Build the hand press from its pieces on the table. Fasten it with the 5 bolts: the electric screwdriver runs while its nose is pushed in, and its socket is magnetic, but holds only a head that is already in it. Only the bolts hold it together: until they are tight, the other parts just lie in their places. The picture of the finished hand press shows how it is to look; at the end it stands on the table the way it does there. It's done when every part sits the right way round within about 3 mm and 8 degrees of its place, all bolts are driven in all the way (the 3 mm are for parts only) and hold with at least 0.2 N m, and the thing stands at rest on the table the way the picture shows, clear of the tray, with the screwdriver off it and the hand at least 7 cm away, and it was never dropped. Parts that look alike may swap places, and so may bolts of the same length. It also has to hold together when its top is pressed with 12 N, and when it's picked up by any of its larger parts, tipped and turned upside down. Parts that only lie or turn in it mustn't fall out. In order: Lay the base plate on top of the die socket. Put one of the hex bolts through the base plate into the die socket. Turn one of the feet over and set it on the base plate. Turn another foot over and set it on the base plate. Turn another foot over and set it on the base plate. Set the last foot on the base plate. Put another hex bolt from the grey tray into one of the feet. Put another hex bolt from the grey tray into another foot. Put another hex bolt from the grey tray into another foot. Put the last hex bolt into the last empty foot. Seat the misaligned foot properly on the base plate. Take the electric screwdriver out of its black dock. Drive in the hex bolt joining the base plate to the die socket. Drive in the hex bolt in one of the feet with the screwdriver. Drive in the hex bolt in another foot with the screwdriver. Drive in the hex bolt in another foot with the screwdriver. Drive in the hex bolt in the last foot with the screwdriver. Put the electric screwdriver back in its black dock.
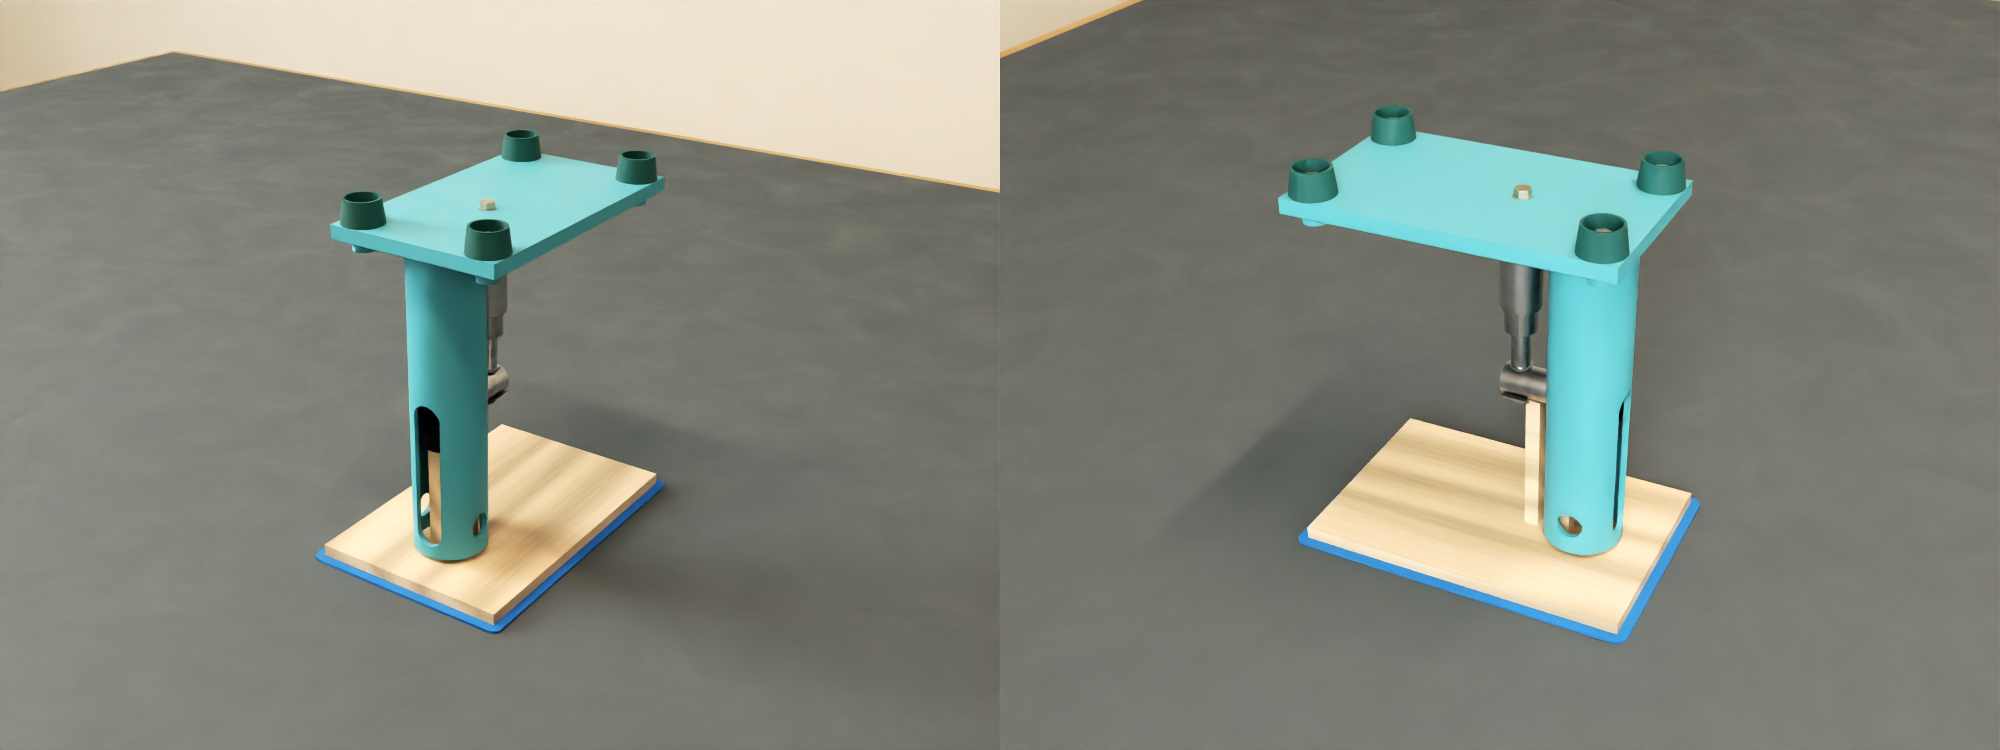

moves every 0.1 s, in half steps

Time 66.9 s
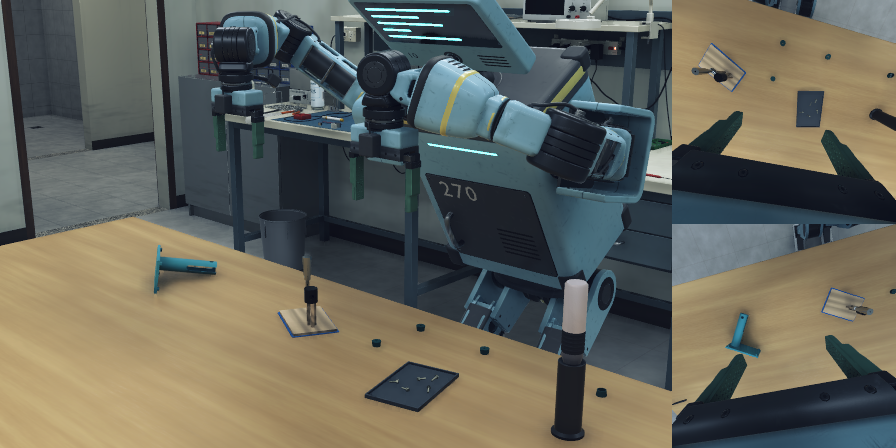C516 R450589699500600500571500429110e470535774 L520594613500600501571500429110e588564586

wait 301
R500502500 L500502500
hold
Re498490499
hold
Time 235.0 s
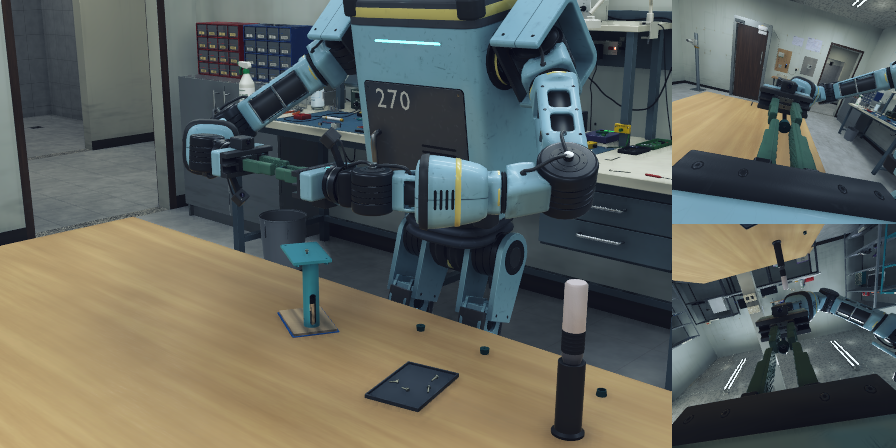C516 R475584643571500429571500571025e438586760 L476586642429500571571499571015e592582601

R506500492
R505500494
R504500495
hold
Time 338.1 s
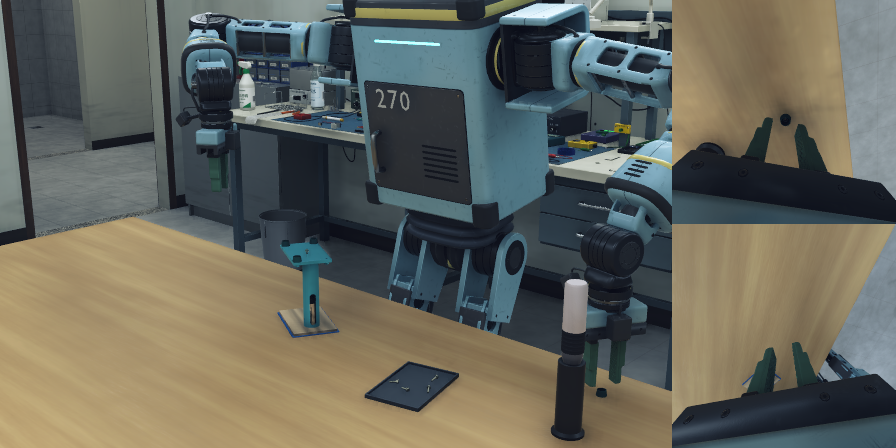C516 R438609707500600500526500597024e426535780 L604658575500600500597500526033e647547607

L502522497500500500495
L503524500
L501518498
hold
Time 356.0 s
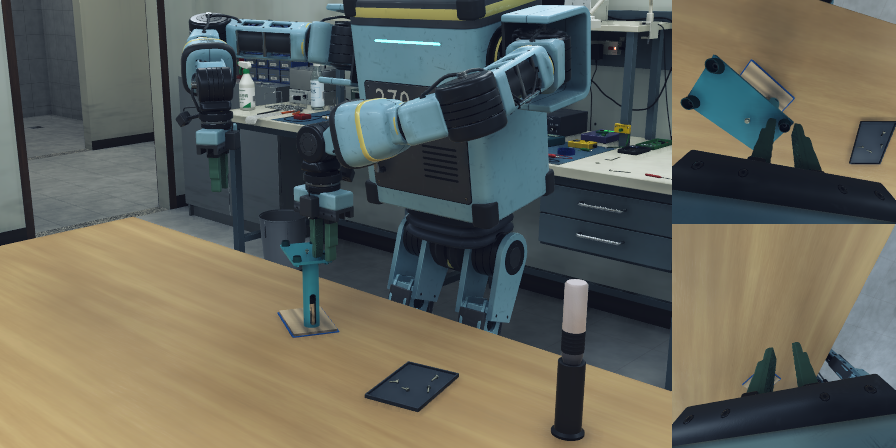C516 R438609707500600500526500597024e426535780 L494628646500600501571500429024e554552602

L500480500
L501462498500496500500
L505446494500488500500
L512438484500476500505e519460485
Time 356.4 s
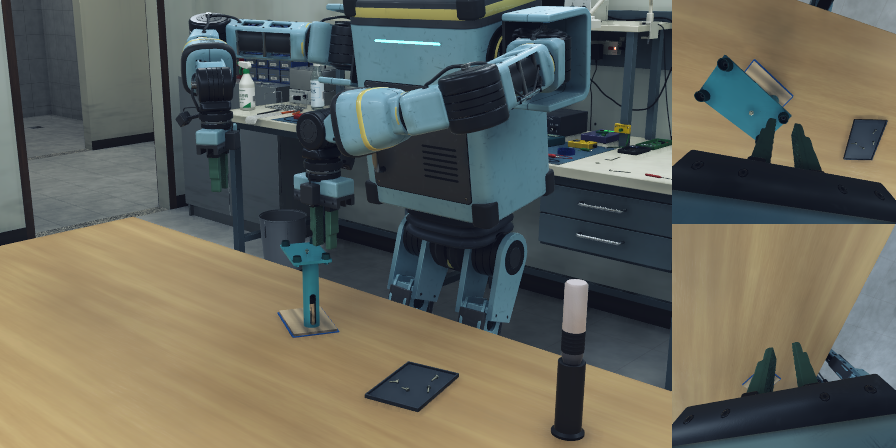C516 R438609707500600500526500597024e426535780 L494620646500600501574500432024e555548601

L523448470500464500500
L533464457500456500500
L541480450500450500497
L542492449500446500500
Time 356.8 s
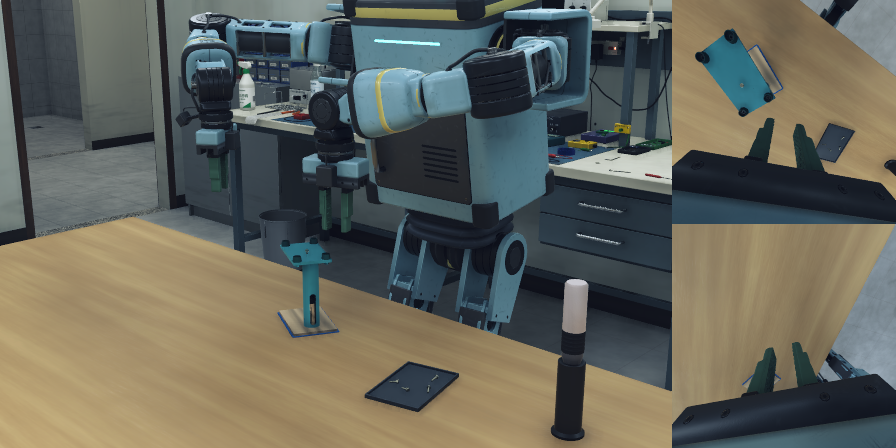C516 R438609707500600500526500597024e426535780 L499612639500600501589500454028e564542596

L539500449501446498500
L537506452501446498500
L534510456500446500500
L533512460500446500500
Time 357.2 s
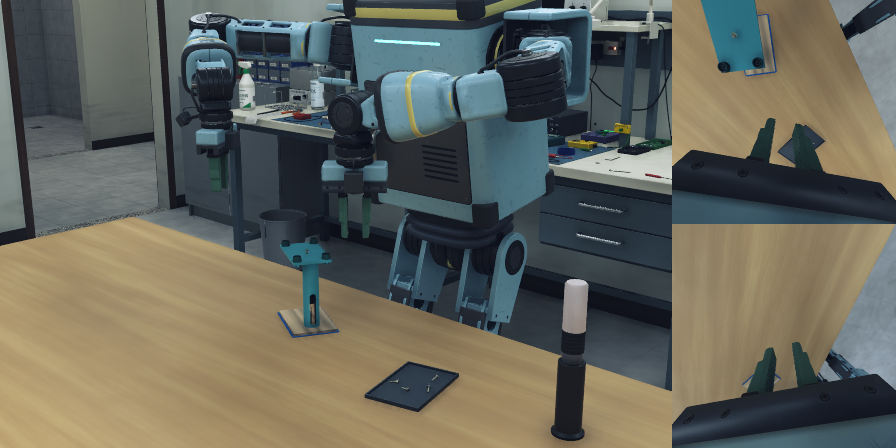C516 R438609707500600500526500597024e426535780 L509613627500600501600500499026e576543592

L532514462500448500500e542500492
L530516460498446499504
L529516462498446499500
L531518463500446500500
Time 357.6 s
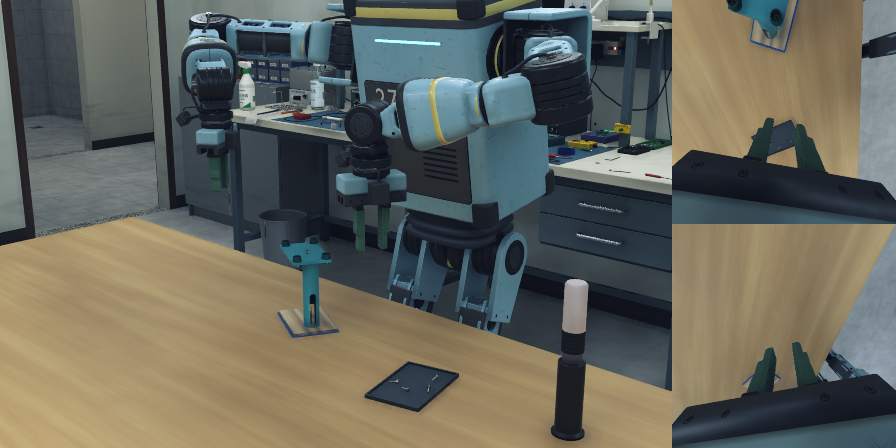C516 R438609707500600500526500597024e426535780 L515616619500600500592500538030e585544591

L531518463500446500500
L528520464500446500500
L528522464500446500500
L528524464500446500500
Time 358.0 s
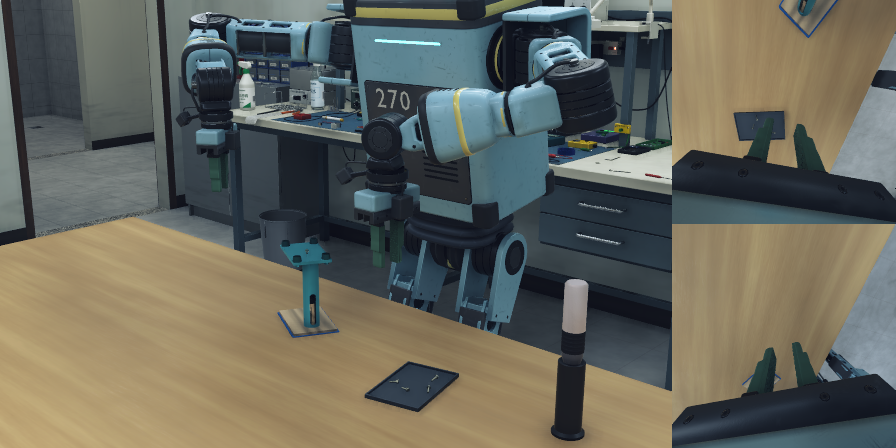C516 R438609707500600500526500597024e426535780 L522620611500600501570500572030e594547590

L528524464500446500503
L527526465500446500500e530506500
L527528465500448500497
L530532465500446500500
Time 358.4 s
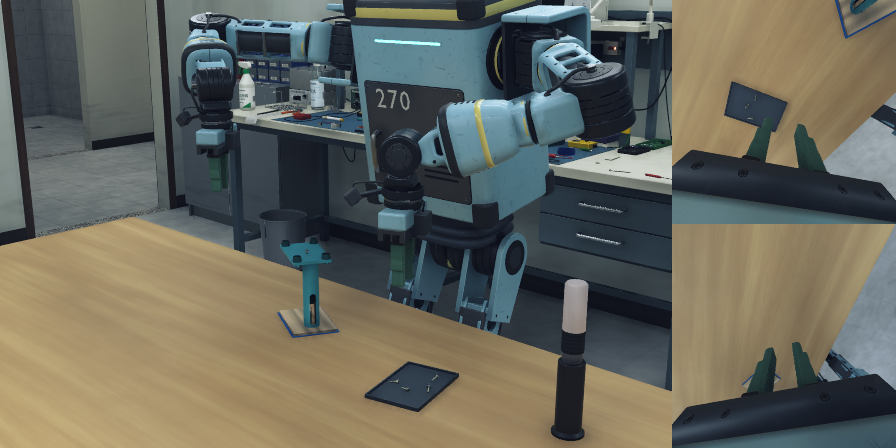C516 R438609707500600500526500597024e426535780 L528626603500600501535499594027e601549590

L530534465500446500500
L529538462498446499500
L528544464500446500500
L528554464500446500500
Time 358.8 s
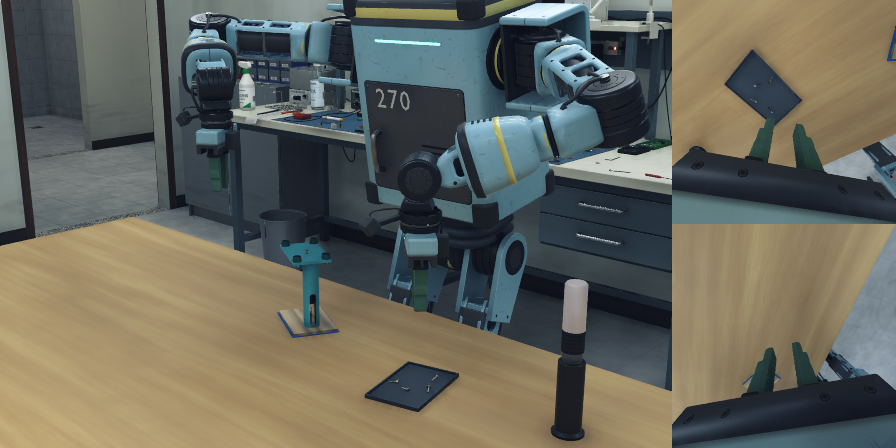C516 R438609707500600500526500597024e426535780 L534633596500600501500499600027e606552591

L527568465500448500500
L524578473500456500500e499526504
L514580485497470500500
L502570494497486500500
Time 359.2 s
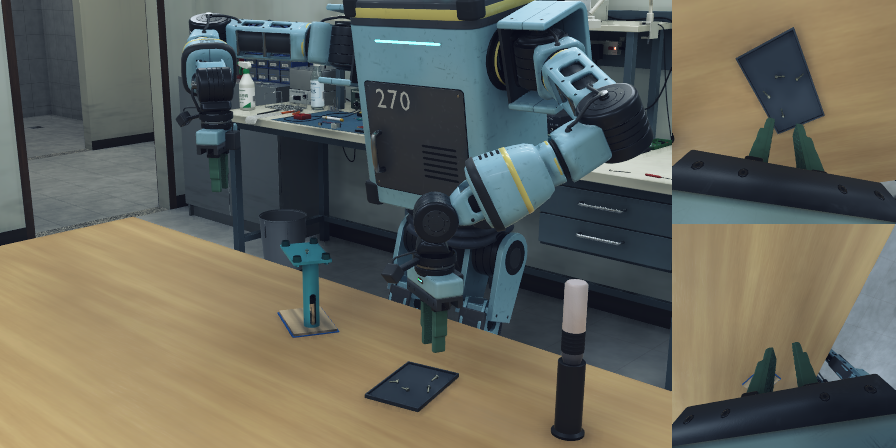C516 R438609707500600500526500597024e426535780 L539650589500600500463500593027e607558592

L498552499
L498532499
L499514502
hold
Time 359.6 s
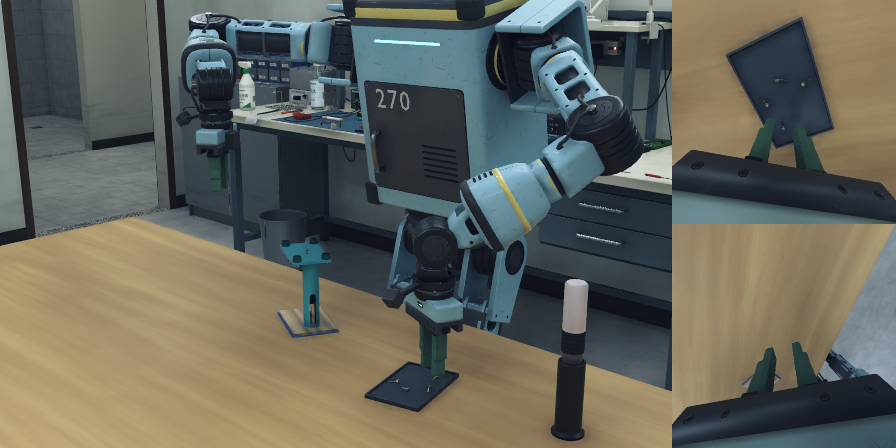C516 R438609707500600500526500597024e426535780 L539658589500600500462500592027e604562593

L500500500
hold
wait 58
L500494500
L502484501
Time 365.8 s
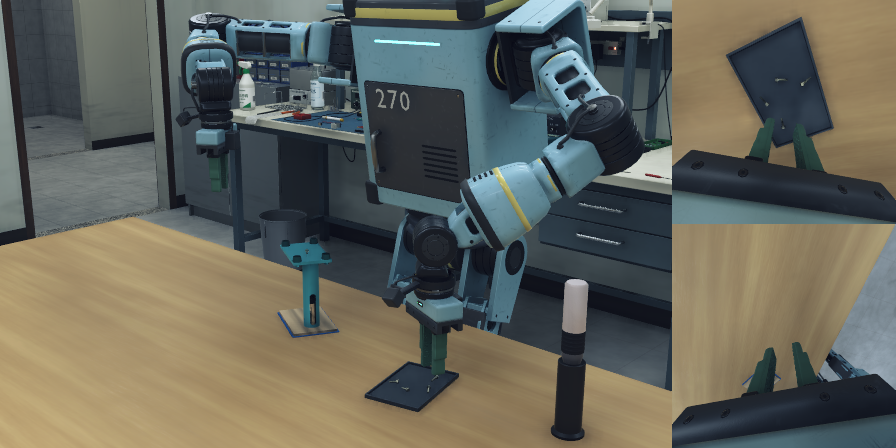C516 R438609707500600500526500597024e426535780 L539657589500600500462500593027e604562593

L502476501500506500500
L500478500500516500500
L500480500500528500500
L500478500500542500500
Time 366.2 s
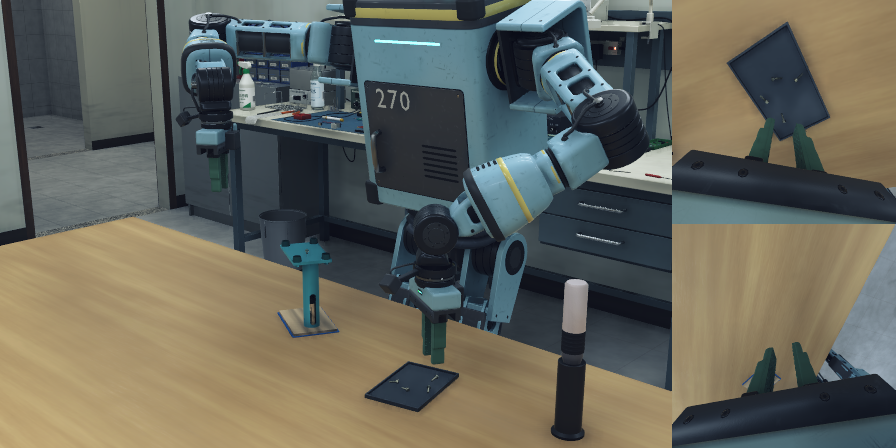C516 R438609707500600500526500597024e426535780 L539653589500600500477500597027e606560593

L502476501500552500500
L502478501500554500500
L502480501501556498500e502482497
L500482500501556498500
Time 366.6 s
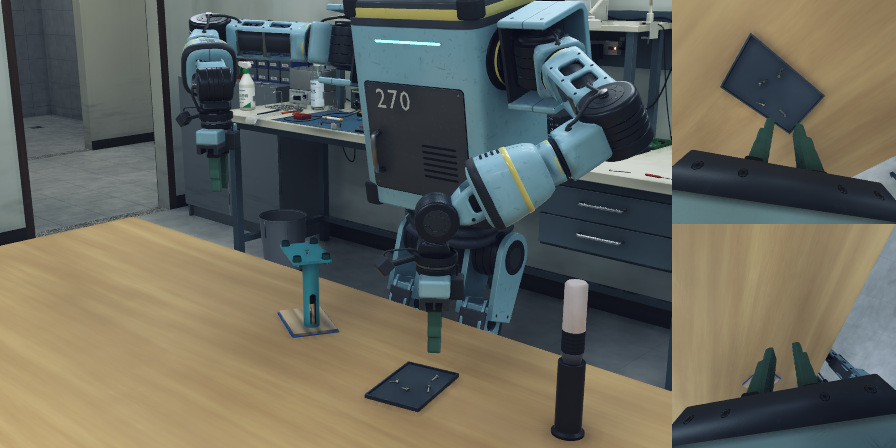C516 R438609707500600500526500597024e426535780 L539648589500600500518500598027e607557592

L500482500500556500500
L502482501500554500500
L502482501500554500500
L502484501500556500500
